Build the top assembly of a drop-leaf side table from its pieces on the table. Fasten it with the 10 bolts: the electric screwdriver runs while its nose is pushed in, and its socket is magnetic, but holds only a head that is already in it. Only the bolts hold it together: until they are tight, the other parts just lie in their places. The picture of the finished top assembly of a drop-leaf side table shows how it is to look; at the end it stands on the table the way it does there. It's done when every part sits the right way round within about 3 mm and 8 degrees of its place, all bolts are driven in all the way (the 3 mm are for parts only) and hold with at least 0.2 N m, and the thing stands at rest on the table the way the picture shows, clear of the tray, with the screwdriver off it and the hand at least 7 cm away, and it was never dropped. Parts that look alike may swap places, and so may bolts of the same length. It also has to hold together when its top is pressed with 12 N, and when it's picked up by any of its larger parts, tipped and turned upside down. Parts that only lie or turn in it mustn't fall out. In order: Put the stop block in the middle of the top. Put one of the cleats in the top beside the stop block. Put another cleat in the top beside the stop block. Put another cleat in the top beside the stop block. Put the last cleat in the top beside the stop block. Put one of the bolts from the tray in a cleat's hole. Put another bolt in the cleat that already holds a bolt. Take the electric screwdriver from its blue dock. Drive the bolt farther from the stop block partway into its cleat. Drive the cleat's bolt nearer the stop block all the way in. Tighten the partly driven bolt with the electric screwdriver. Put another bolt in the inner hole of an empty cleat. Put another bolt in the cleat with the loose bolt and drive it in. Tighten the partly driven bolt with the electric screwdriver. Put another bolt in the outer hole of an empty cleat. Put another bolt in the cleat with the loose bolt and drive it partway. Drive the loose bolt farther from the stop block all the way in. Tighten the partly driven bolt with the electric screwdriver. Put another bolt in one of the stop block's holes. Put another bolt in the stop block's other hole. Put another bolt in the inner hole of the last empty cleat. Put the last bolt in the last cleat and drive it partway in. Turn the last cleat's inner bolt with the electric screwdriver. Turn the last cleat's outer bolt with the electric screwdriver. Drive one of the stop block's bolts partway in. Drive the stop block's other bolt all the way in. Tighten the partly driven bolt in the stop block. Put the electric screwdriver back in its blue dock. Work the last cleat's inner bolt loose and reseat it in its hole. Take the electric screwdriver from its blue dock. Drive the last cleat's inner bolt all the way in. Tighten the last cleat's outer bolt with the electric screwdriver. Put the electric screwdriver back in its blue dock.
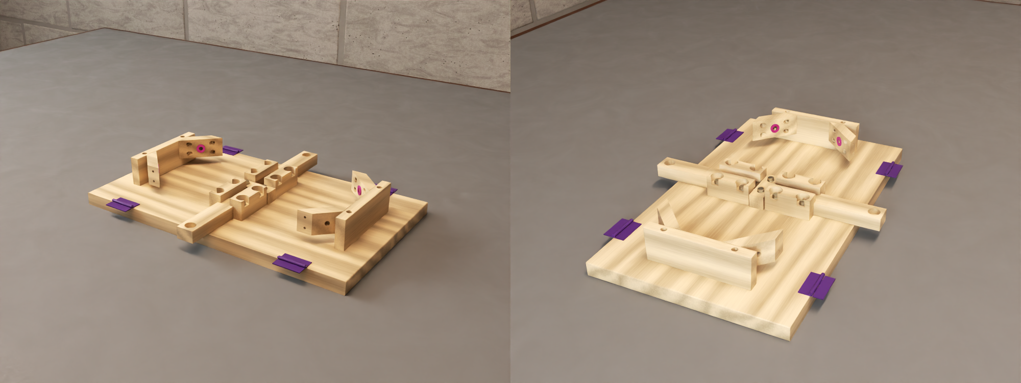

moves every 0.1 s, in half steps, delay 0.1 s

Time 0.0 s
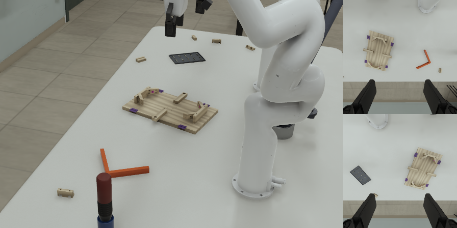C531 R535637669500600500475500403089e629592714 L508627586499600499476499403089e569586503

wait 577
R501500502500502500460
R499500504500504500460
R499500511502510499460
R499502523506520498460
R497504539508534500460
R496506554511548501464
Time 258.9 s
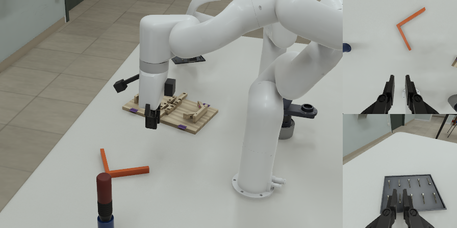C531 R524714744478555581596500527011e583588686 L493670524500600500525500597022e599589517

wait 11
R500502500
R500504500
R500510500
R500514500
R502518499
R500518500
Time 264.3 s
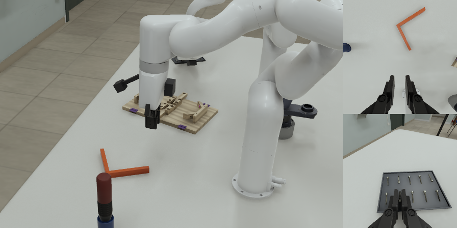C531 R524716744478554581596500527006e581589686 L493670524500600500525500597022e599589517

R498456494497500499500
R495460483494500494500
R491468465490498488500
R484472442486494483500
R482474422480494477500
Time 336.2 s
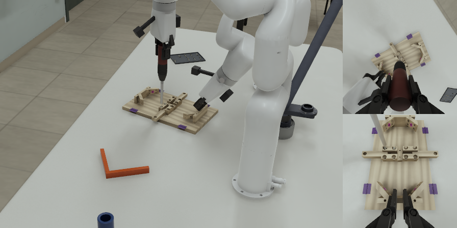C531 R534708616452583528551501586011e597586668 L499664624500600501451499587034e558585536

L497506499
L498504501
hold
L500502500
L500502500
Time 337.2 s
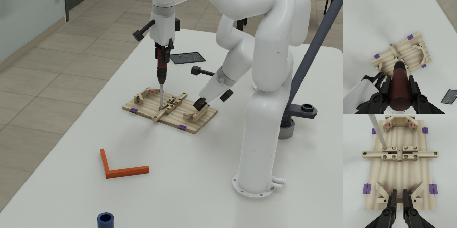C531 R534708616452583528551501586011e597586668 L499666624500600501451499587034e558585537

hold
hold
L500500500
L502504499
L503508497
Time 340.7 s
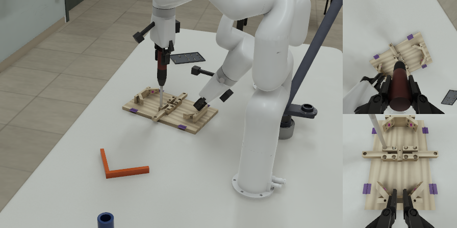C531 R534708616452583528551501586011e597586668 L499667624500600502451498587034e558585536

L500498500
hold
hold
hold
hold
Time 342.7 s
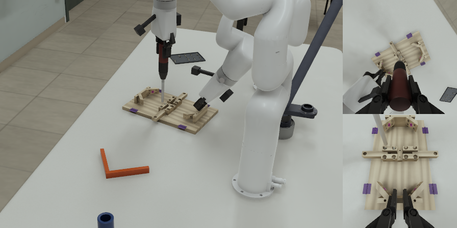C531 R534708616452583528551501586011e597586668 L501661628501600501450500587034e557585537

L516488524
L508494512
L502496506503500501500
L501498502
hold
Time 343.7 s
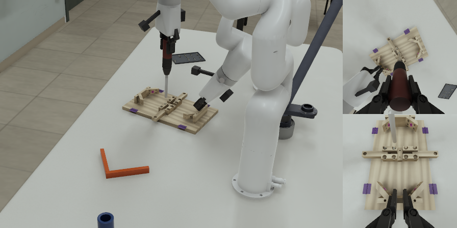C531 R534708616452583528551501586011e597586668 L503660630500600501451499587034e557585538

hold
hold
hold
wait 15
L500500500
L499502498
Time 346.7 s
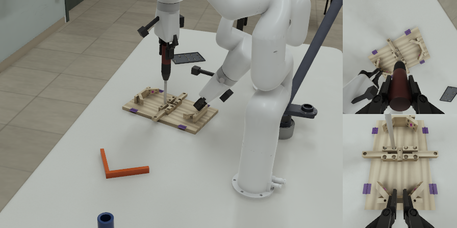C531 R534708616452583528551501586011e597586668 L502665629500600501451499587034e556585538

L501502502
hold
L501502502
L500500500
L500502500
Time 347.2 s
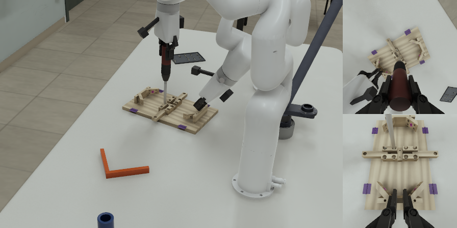C531 R534708616452583528551501586011e597586668 L502666629500600501451499587034e556585538

hold
L498500501
hold
L498500501
L500504500
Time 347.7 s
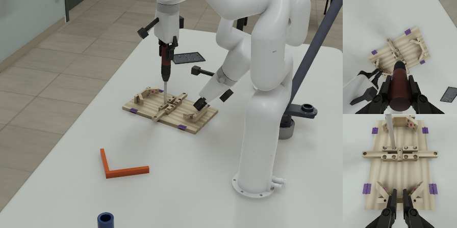C531 R534708616452583528551501586011e597586668 L502666630500600501451499587034e555586539

L500510500
L501514497
L501514497
hold
L501514497
L503512497
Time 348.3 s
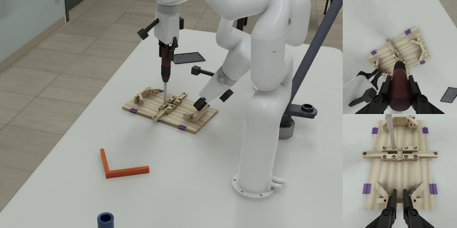C531 R534708616452583528551501586011e597586668 L502667629500600502451498587034e556585538

L503514497
hold
hold
hold
hold
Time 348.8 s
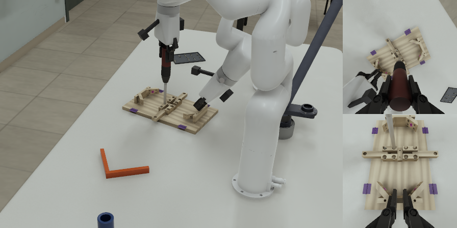C531 R534708616452583528551501586011e597586668 L502667629500600502451498587034e556585538

hold
L501512497
hold
hold
hold
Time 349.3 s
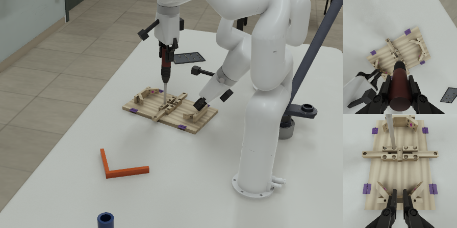C531 R534708616452583528551501586011e597586668 L502668630500600502451498587034e556585538

hold
hold
hold
L501512497
hold
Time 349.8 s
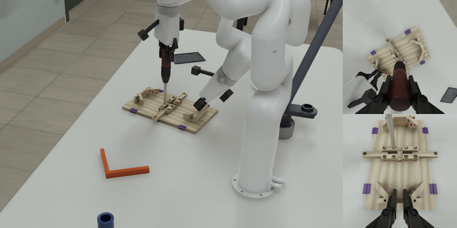C531 R534708616452583528551501586011e597586668 L502668629500600502451498587034e556585538

hold
hold
L501512497
hold
hold
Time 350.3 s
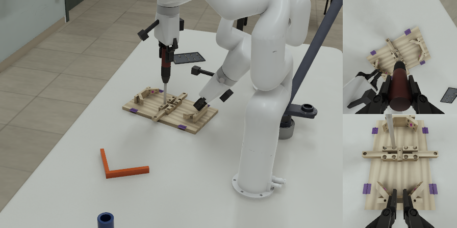C531 R534708616452583528551501586011e597586668 L502668630500600502451498587034e556586539

hold
hold
hold
hold
hold
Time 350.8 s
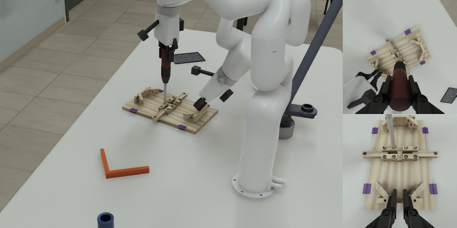C531 R534708616452583528551501586011e597586668 L502668630500600502451498587034e555586539

hold
L503512497
hold
hold
L503510495
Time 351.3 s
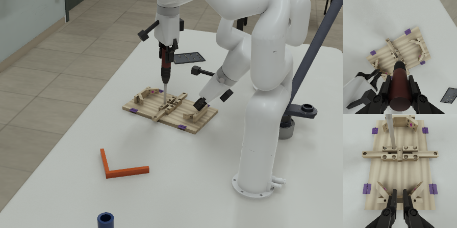C531 R534708616452583528551501586011e597586668 L502668629500600502451498587034e556586538

hold
hold
L501512497
hold
hold
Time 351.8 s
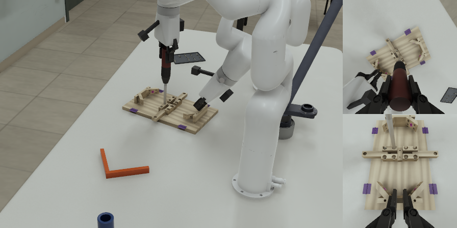C531 R534708616452583528551501586011e597586668 L502668629500600502451498587034e556585538

hold
L503512495
hold
hold
L501512497
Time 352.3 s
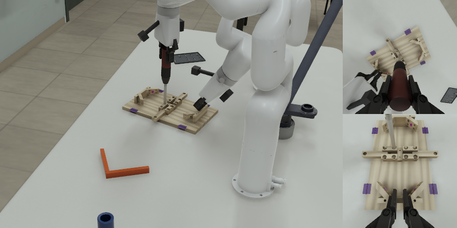C531 R534708616452583528551501586011e597586668 L502668629500600502451498587034e556585538

hold
hold
hold
hold
hold
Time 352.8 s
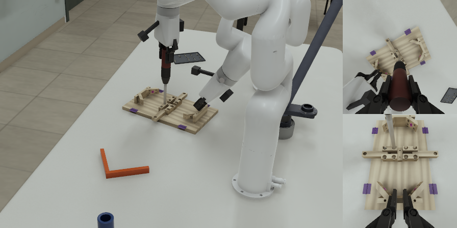C531 R534708616452583528551501586011e597586668 L502669629500600502451498587034e556585538

L501512496
hold
hold
L503512497
hold
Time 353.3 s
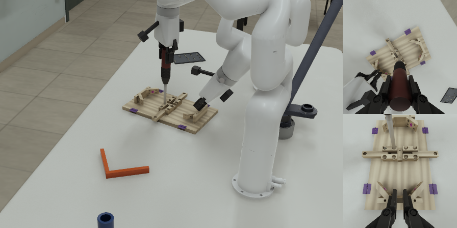C531 R534708616452583528551501586011e597586668 L502669629500600502451498587034e556585538

L503512497
hold
hold
hold
hold
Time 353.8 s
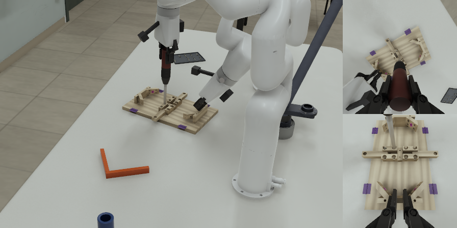C531 R534708616452583528551501586011e597586668 L502669629499600502450498586034e556585538

hold
hold
hold
hold
hold
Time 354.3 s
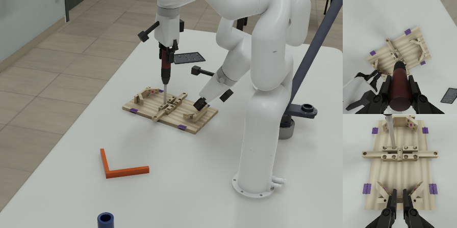C531 R534708616452583528551501586011e597586668 L502669629500600502451498587034e556585538

hold
hold
hold
hold
hold
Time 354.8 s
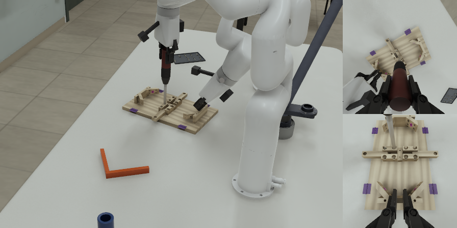C531 R534708616452583528551501586011e597586668 L502669629500600502451498587034e556585538

hold
hold
hold
L501506497
L501500497
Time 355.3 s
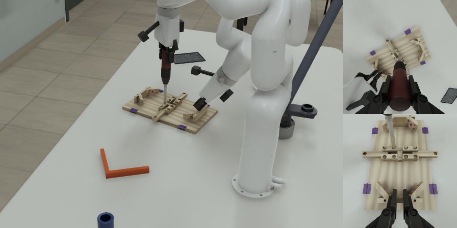C531 R534708616452583528551501586011e597586668 L502669629500600502451498587034e556585538

L501498497
L499498498
L500498500
L498496501
L500494500
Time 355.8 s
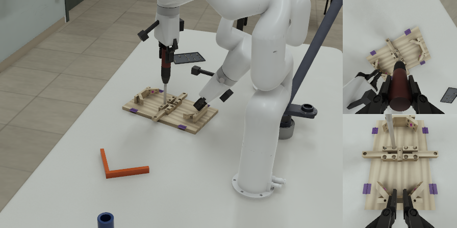C531 R534708616452583528551501586011e597586668 L502668629500600502451498587034e556585538

L501490502
L500488500
L500484500
L500486500
L500484500
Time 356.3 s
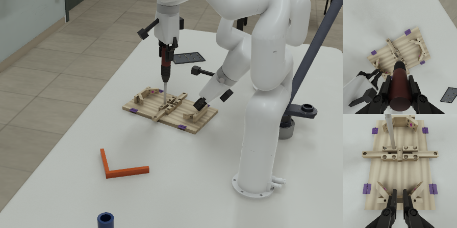C531 R534708616452583528551501586011e597586668 L502666629500600501451499587034e556585538

L497480497
L494480494
L486488483
L481498474
L484502476
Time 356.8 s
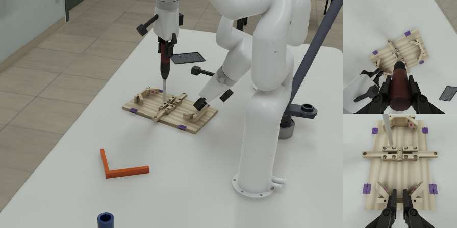C531 R534708616452583528551501586011e597586668 L500663626500600501451499587034e557585537

L489500485
hold
hold
hold
hold
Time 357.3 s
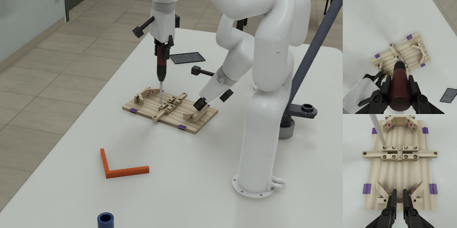C531 R534708616452583528551501586011e597586668 L499663624500600501451499587034e558585537

hold
hold
hold
hold
hold
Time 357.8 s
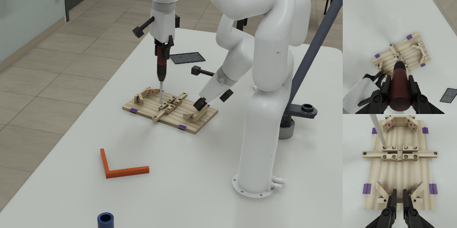C531 R534708616452583528551501586011e597586668 L499663624500600501451499587034e558585537

hold
hold
hold
hold
hold
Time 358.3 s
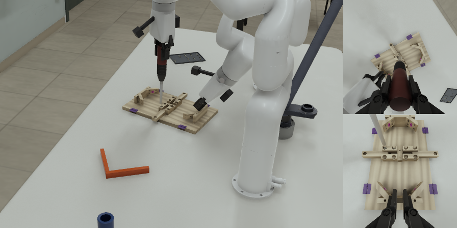C531 R534708616452583528551501586011e597586668 L499663624500600501451499587034e558585537

hold
hold
hold
hold
hold
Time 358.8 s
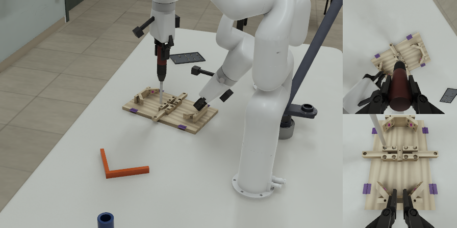C531 R534708616452583528551501586011e597586668 L499663624500600501451499587034e558585537

L500500500
L500502500
L499506498
L499510498
L500510500
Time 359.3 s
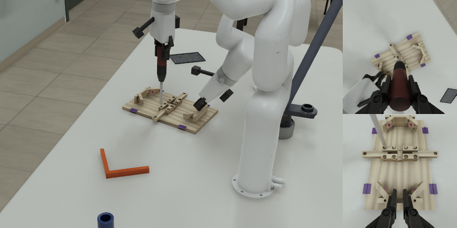C531 R534708616452583528551501586011e597586668 L498665624500600501451499587034e558585537

L502506499
L502502499
L500502500
hold
L500502500
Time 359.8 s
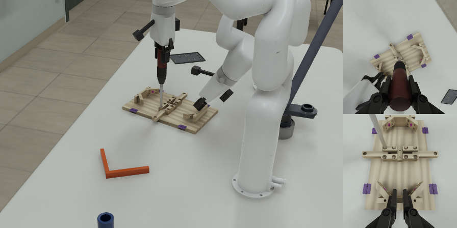C531 R534708616452583528551501586011e597586668 L499666624500600501451499587034e557585537

hold
L502500499
L502500499
L501506497
L501510497
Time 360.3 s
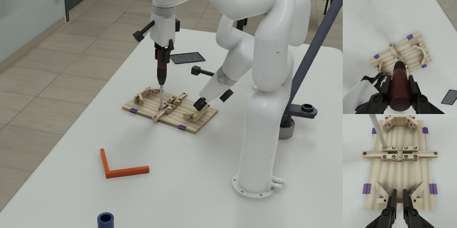C531 R534708616452583528551501586011e597586668 L499667624500600501451499587034e558585537

L501514497
L503512497
L503516495
hold
L501512497
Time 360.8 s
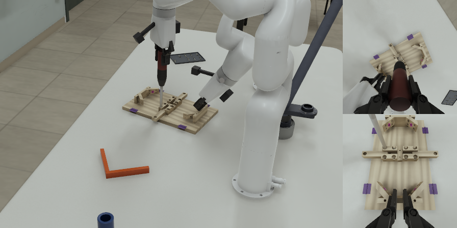C531 R534708616452583528551501586011e597586668 L499668624499600502451498587034e558585536

hold
L503512497
L503512497
hold
L501512497
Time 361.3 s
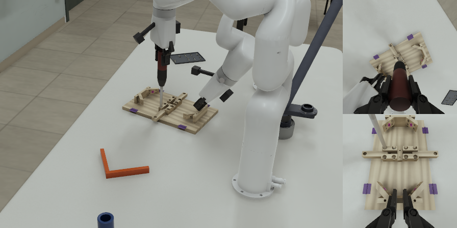C531 R534708616452583528551501586011e597586668 L499668624499600502451498587034e558585536

hold
hold
L501512497
hold
L501514496
